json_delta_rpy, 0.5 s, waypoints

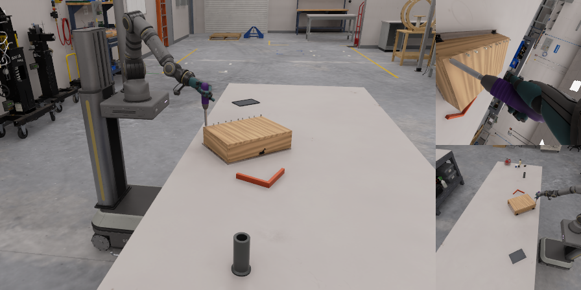R 507 -327 225, 44 -79 -43, 87 49 -3, 0, tips 54 81 66, 17 30 73, 4 23 58. Base. Camera 784 -1667 607, -16 90 -40, 99 17 -1

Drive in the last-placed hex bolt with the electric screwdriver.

{"arm": {"position": {"x": -0.5, "y": -0.8, "z": -3.9}, "rotation": {"roll": -0.4, "pitch": 0.0, "yaw": 0.0}, "thumb": {"thumb_x": 0.7, "thumb_y": -1.4, "thumb_z": 0.4}, "index": {"index_x": 0.6, "index_y": -0.7, "index_z": -7.6}, "middle": {"middle_x": 0.0, "middle_y": 3.1, "middle_z": -8.7}}, "base": {"forward": 0.0, "left": 0.2, "turn_left": 0.0}}
